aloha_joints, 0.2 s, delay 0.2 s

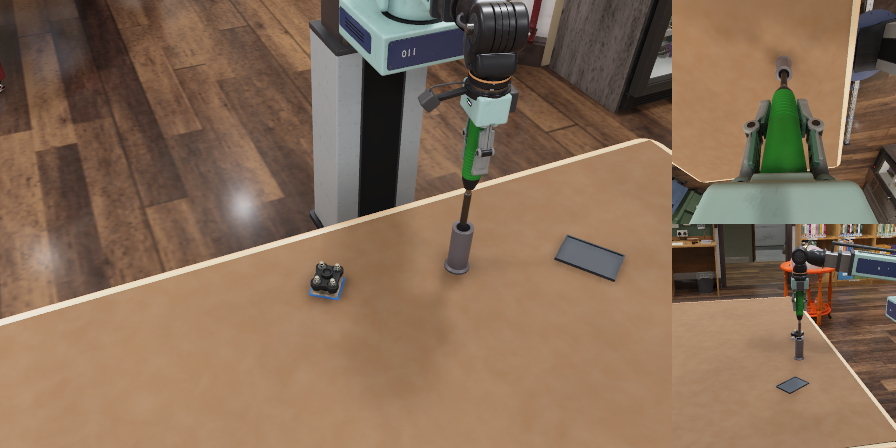R joints 18 97 32 32 1 -97 83, 548 -158 250, -1 0 -100, -98 18 1, 33. Torso joints 685. Base. Camera 1270 -720 879, -69 30 -66, 40 92 0
[0.309, 1.689, 0.032, 0.032, 0.009, -1.686, 1.445, 0.34, 0.685, 0.000, 0.000, 0.000]

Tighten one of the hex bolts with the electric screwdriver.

[0.457, 1.700, 0.036, 0.036, 0.008, -1.698, 1.295, 0.24, 0.685, 0.000, 0.000, 0.000]
